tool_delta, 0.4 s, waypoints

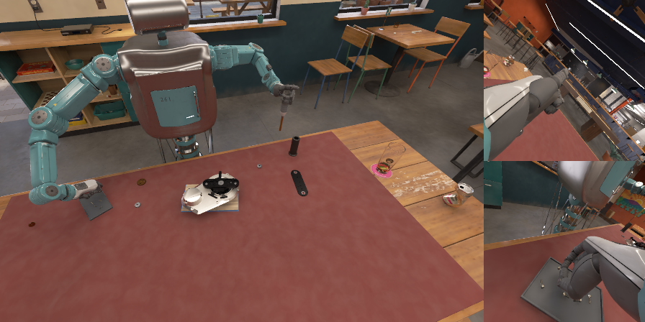R -656 829 607, -14 96 23, 71 -6 71, 0, tips 17 41 105, 19 53 108, 7 45 63. L 164 482 822, -39 -1 -92, -92 1 39, 0, tips 65 -95 79, 22 -45 78, 5 -44 76. Base. Camera 850, 0 71 70, 100 -1 0

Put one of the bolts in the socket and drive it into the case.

R500500500500500500501t501506497i501495497m500500501 L500500500500500499500t498499500i500500496m500499496 B500500500
